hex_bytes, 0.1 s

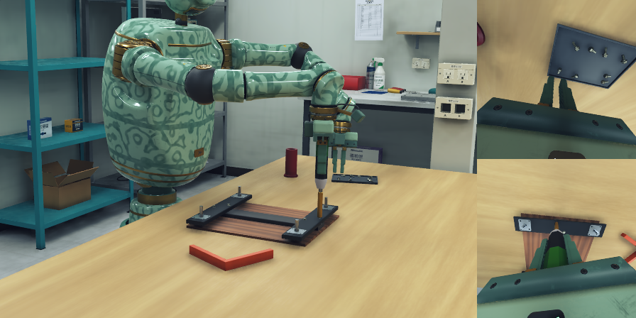R 210 346 1621, 0 100 -1, -11 -1 -99, 30. L 332 461 2138, -4 97 -24, 99 0 -17, 12. Base. Camera 502, 0 20 98, 100 -2 0

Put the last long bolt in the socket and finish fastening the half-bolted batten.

800800805800800800FED800800800800800800E45800800800
